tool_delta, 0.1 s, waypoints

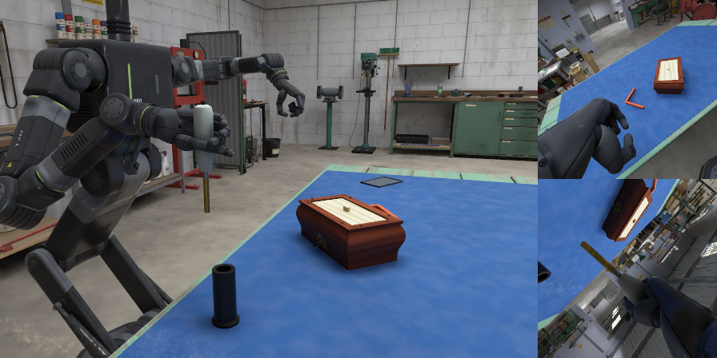R -99 113 702, 55 8 -83, 81 20 55, 0, tips 18 67 115, 21 78 126, 5 42 122, -12 59 120, -28 66 108. L 65 122 1360, -13 97 -22, -86 0 51, 2, tips 17 -35 106, 18 -59 108, 7 -44 74, -10 -41 66, -21 -39 60. Base. Camera 401, 0 24 97, 100 1 0

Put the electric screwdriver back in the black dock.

R520507502499500500500t501519487i500495500m501493496r500500500l499501500 L500500500500501501499t500500500i500500500m500500499r500500499l500499499 B500500500
